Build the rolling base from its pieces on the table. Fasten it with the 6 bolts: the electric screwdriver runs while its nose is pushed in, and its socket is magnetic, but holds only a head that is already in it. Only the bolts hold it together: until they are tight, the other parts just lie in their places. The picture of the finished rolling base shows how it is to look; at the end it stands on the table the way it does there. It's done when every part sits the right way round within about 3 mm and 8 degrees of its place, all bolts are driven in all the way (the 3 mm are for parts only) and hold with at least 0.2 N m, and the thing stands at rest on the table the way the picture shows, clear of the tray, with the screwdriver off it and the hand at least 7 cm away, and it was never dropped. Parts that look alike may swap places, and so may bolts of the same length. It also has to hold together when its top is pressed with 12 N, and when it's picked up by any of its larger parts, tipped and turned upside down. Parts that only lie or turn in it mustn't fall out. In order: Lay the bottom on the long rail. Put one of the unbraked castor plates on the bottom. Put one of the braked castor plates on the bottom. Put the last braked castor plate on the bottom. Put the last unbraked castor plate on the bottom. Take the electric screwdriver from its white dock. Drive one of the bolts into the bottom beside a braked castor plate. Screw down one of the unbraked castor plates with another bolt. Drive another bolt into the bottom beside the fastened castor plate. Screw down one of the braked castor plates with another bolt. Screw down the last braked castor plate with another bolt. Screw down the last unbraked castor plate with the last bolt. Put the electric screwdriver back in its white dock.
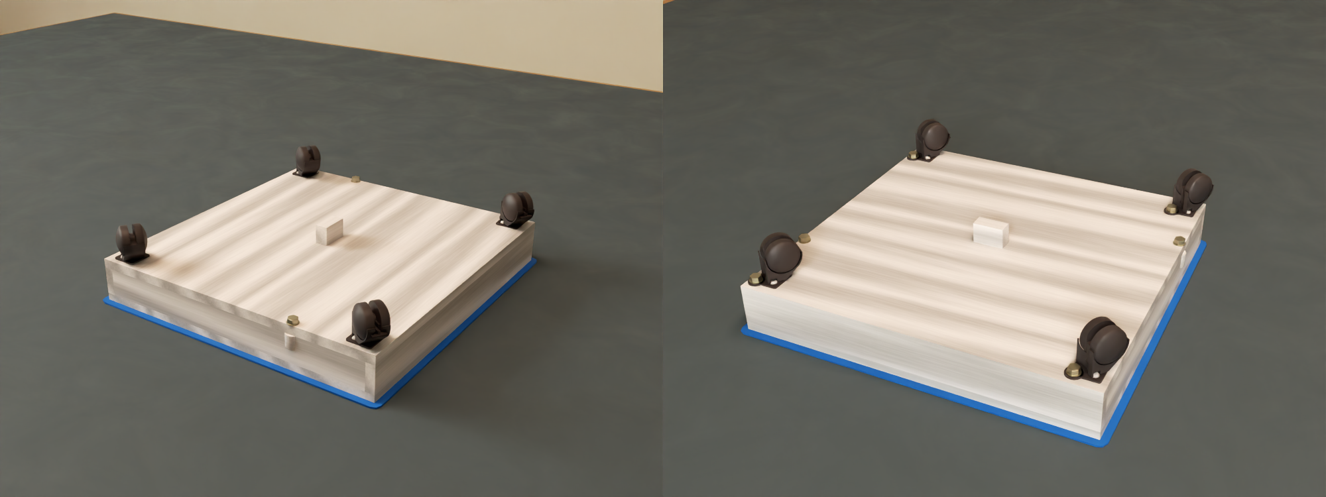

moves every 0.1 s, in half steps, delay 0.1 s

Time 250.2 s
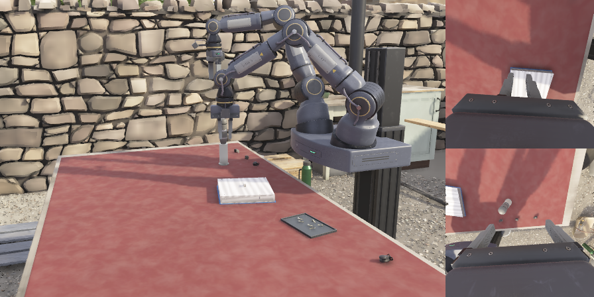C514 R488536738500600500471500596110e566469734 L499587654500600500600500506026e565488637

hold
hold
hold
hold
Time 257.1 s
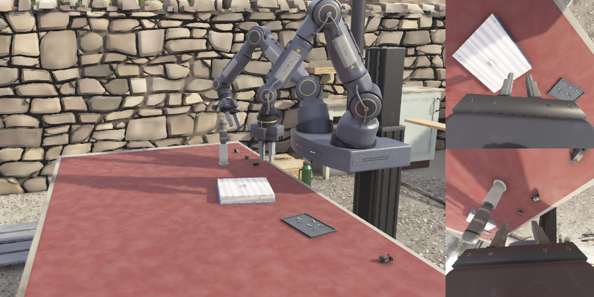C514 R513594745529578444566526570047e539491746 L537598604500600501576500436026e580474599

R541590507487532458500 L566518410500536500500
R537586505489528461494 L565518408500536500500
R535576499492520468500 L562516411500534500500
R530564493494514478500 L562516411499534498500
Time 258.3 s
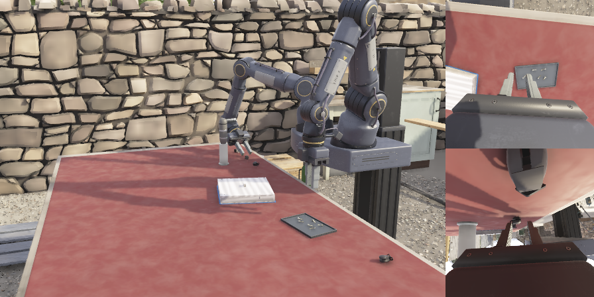C514 R526625744537556426589500545032e525524757 L566606563500600501529501404026e598476573

hold
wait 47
R499504494
R498510486500500500497
R500514480500500500507
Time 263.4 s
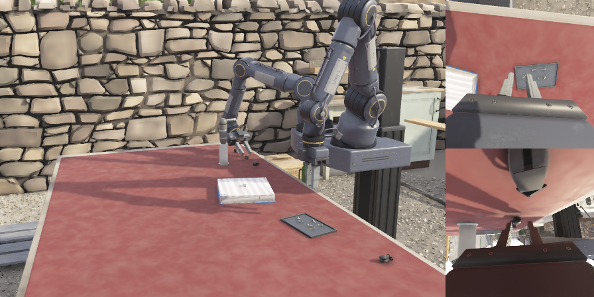C514 R525625744537556426589500545032e525524756 L566606563500600501529501404026e598476573

R505514482
R507510486
hold
hold
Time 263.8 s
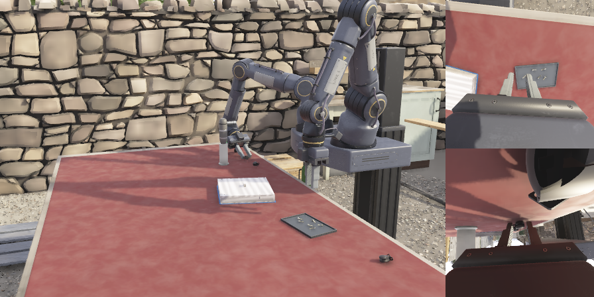C514 R526628740537556426589500545029e524525756 L566606563500600501529501404026e598476573

R503498501500500500471
hold
hold
hold
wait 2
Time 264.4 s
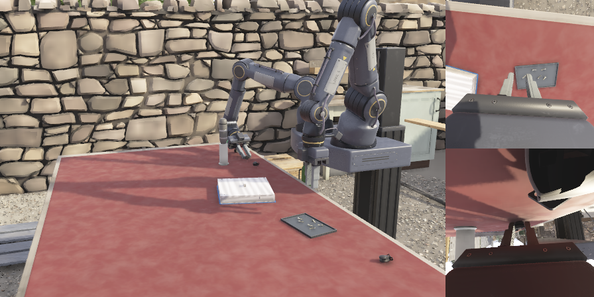C514 R526628740538556426589500545019e524525756 L566606563500600501529501404026e598476573

hold
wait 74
R502494499
R502476499
R501458493500498504500
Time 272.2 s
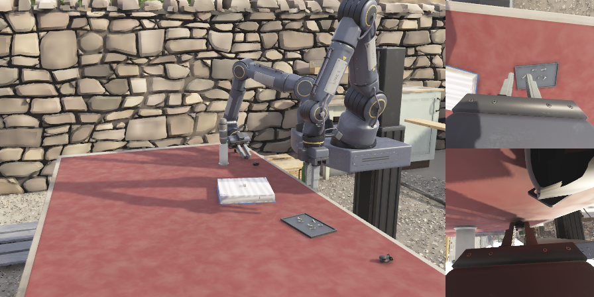C514 R526628740538556426589500545018e524525755 L566606563500600501529501404026e598476573

R504458467497494517500
R505470436494488529500
R506480409492484539500
R507488397491480546500
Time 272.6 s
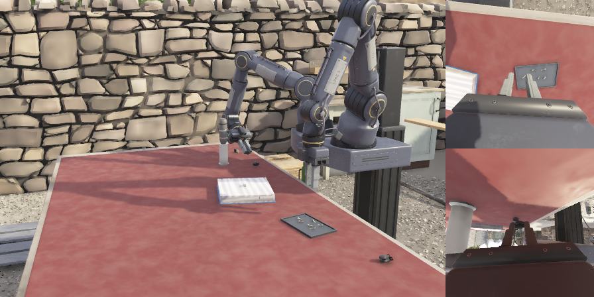C514 R526620731533559426585515550018e527514753 L566606563500600501529501404026e598476573

R508492395492478550500e516454482
R508492395495478551500
R508492395497478550500
R509492392497476550500
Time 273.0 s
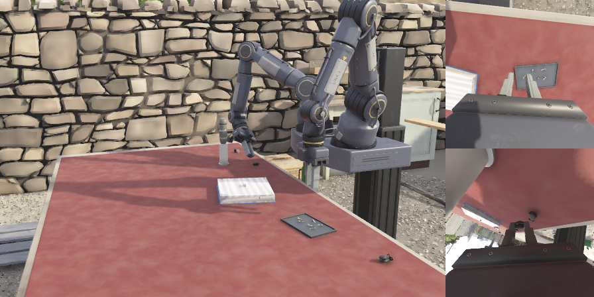C514 R528619708522565428565546561018e530505750 L566606563500600501529501404026e598476573

R507492393499476549500
R506492394499476549500
R506492395500474548500
R508492395502474547500
